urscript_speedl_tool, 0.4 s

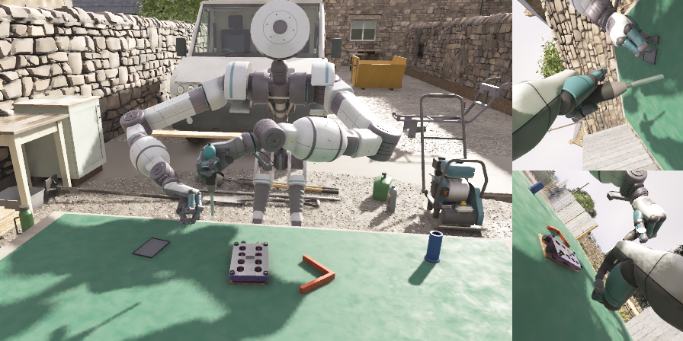R -216 590 1166, 14 71 -69, 67 -58 -47, 0, tips 25 49 133, 28 67 136, 9 55 82. L -169 383 1048, -53 39 -75, 82 4 -56, 0, tips 85 -118 97, 30 -39 89, 7 -40 73. Base. Camera 689, 0 33 95, 100 0 0

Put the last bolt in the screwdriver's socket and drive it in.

speedl(in_tool([-0.028, -0.054, 0.003, 0.32, 0.26, 0.53]), a=5) # right
rq_move(255) # right
set_thumb([0.000, 0.000, 0.000]) # right
set_index([0.000, 0.000, 0.000]) # right
set_middle([0.000, 0.000, 0.000]) # right
speedl(in_tool([0.000, 0.000, 0.000, 0.00, 0.00, 0.00]), a=5) # left
rq_move(255) # left
set_thumb([0.000, 0.000, 0.000]) # left
set_index([0.000, 0.000, 0.000]) # left
set_middle([0.000, 0.000, 0.000]) # left
set_base([0.000, 0.000, 0.000])
